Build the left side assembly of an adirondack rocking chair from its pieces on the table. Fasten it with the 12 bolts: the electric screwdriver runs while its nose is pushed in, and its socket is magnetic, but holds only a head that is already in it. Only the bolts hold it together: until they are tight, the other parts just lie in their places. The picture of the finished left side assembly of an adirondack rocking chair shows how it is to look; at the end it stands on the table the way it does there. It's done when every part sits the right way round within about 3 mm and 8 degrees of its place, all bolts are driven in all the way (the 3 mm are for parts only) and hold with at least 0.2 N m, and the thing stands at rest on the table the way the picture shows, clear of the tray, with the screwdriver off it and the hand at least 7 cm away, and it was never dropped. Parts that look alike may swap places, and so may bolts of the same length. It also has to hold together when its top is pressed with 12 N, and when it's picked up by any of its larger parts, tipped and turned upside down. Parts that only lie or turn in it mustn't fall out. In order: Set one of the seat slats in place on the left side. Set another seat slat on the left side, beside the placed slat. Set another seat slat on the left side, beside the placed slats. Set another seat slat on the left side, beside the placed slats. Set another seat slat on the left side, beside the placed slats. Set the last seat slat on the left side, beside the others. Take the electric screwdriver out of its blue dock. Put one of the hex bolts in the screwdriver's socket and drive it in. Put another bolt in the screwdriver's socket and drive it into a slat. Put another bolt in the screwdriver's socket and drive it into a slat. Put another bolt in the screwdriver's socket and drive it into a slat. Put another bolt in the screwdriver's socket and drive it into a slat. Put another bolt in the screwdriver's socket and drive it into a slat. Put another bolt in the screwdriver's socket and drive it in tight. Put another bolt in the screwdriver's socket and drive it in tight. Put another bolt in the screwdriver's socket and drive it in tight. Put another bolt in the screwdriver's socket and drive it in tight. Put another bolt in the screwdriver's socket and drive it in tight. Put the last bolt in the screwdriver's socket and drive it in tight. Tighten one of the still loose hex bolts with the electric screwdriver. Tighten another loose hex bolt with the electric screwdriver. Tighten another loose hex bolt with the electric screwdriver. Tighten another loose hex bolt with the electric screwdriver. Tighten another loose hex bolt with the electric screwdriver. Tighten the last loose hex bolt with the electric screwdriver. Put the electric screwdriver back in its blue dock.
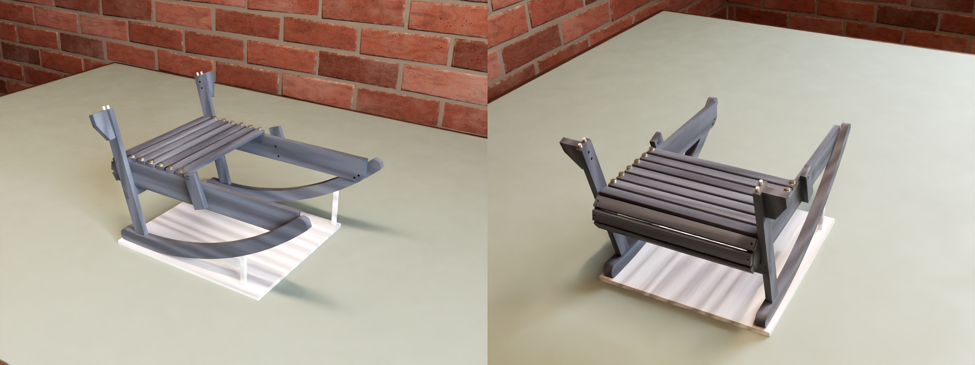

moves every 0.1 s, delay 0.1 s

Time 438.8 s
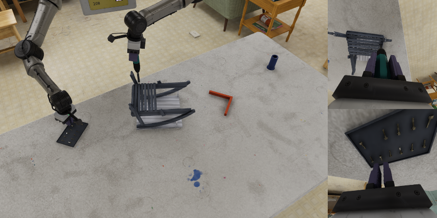C550 R375762449486599505456499410010e333695508 L463690487483599501502499600030e534635538

R500508498500497500500 L500503500
R500506499
R500504500 L500500500
R500503500
R500502500
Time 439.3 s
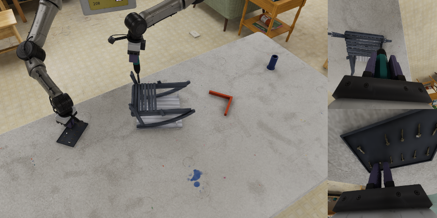C550 R375765448486599505459498409010e335696508 L463692487483599501502499600030e534635538

hold
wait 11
R500502501500500500497
L500499500
R500501500 L500498501
R500501500 L500497502
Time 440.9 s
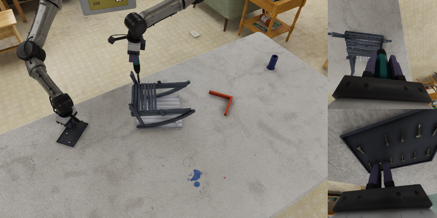C550 R375765448486599505459498409003e335696508 L463692487483599501502499600030e534635538

R500501500500500500497 L500497502
Re500497498
L500500500
L500502500
L500502501
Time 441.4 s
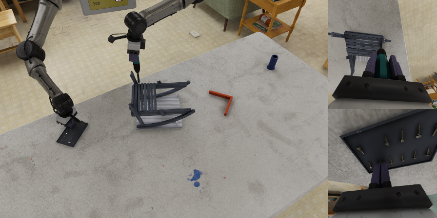C550 R375765448486599505459499409002e335696508 L463692488483599501502499600030e534635538

R500501500500500500507 L500501500
hold
L500500500
hold
hold
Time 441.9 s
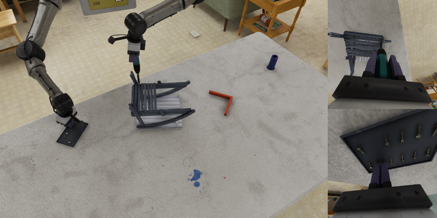C550 R375765448486599505459499409002e335696508 L463693488483599501502499600030e534636538

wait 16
L500500500
L500501500
L500502500
L500502500
L500501500
hold
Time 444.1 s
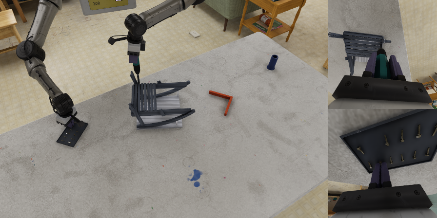C550 R375765448486599505459499409002e335696508 L463694488483599501502499600030e534636538

L500500501
hold
L500500500
hold
hold
hold
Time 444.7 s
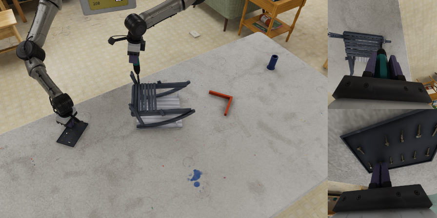C550 R375765448486599505459499409002e335696508 L463694488483599501502499600030e534636538

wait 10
L500499500
L500498500
L500496500
L500496500
L500498501
L500501501
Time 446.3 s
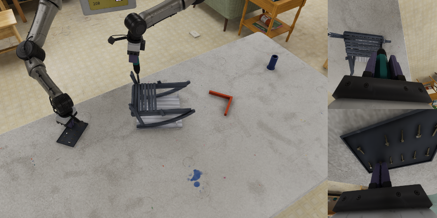C550 R375765448486599505459499409002e335696508 L463693488483599501502499600030e534636538

L501502500
L501501500
L500500500
L500500501
L500500501
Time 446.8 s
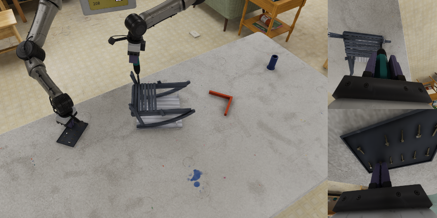C550 R375765448486599505459499409002e335696508 L463694488483599501502500600030e534636538

L500500500501500500500
hold
L500499500
hold
hold
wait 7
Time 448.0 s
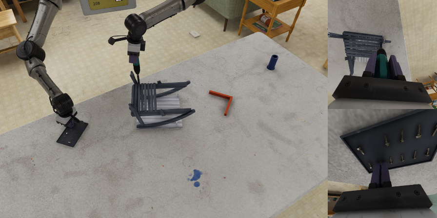C550 R375765448486599505459499409002e335696508 L463694488483599501502499600030e534636538

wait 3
L500498500
L501496500
L500496500
L500497500
L500500500
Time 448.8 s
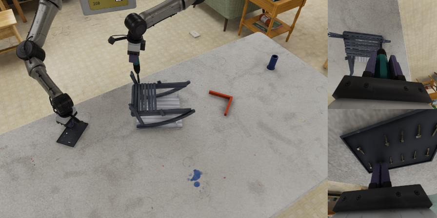C550 R375765448486599505459499409002e335696508 L463693488483599502502499600030e534636538

L501501500
L501502500
L500501500
hold
L499500500
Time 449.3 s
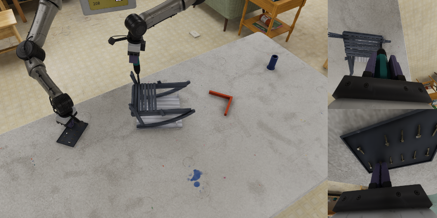C550 R375765448486599505459499409002e335696508 L463694488483599502502499600030e534636538

L500500500
hold
hold
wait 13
R500500501 L500500500
R500499501 L500502500
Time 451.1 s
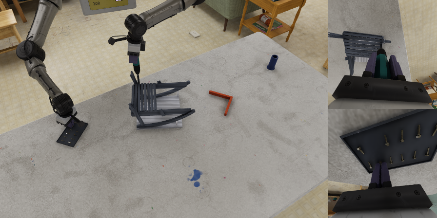C550 R375765448486599505459499409002e335696508 L463694488483598501502499600030e534637538

R500494501 L500504500
R500487501500499499500 L500505501
R502483505501497498500 L500505501
R504482511502494495500
R507482520503490492500
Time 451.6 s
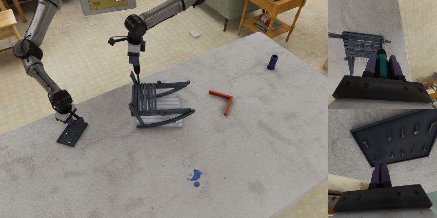C550 R376758451489599505464501407002e330694509 L463694488483599501502499600030e534637538

R510483529504486489500
R515485535505481486500
R519488541506477482500
R521490541507475481500e481500512
R521491536507475481500
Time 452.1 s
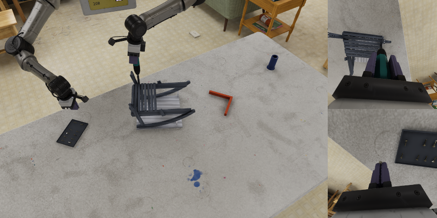C550 R383751467511599513497513401002e320693514 L463695488483598501502499600030e534637538

R522489529507474480500 L500504501
R525488526507473479500
R526488520507474480500
R527490514507474481500
R526490507507475481500
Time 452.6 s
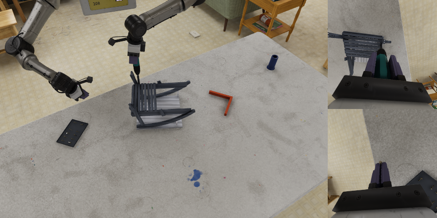C550 R398744482535586539555515418002e320696516 L463695488483599501502499600030e534637538

R526490502506477482500 L500500500
R523491499505479484500 L500499501e499496500
R520492498505482486500
R515494498504487490500
R510497499502491494500
